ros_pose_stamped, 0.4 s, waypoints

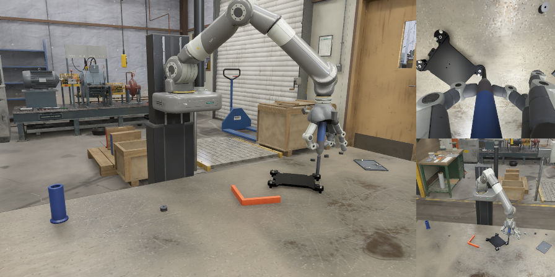R 576 355 128, 1 3 -100, 7 100 3, 22, tips 0 -26 157, 30 103 174, 0 20 159, -30 95 176. Base. Camera 1361 -598 426, -85 48 -22, 49 87 0
pose: {position: {x: 0.5761, y: 0.3553, z: 0.1277}, orientation: {x: 0.035, y: 0.999, z: 0.013, w: 0.004}}
gripper: {position: 0.0224}
thumb: {thumb_x: 0.0000, thumb_y: -0.0257, thumb_z: 0.1567}
index: {index_x: 0.0303, index_y: 0.1027, index_z: 0.1736}
middle: {middle_x: 0.0000, middle_y: 0.0199, middle_z: 0.1590}
ring: {ring_x: -0.0303, ring_y: 0.0945, ring_z: 0.1763}
base: {forward: 0.0000, left: 0.0000, turn_left: 0.000}

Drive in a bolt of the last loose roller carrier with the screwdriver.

pose: {position: {x: 0.5753, y: 0.3434, z: 0.1186}, orientation: {x: 0.035, y: 0.997, z: 0.061, w: 0.004}}
gripper: {position: 0.0079}
thumb: {thumb_x: 0.0000, thumb_y: -0.0107, thumb_z: 0.1502}
index: {index_x: 0.0303, index_y: 0.1080, index_z: 0.1700}
middle: {middle_x: 0.0000, middle_y: -0.0039, middle_z: 0.1453}
base: {forward: 0.0002, left: 0.0000, turn_left: 0.000}
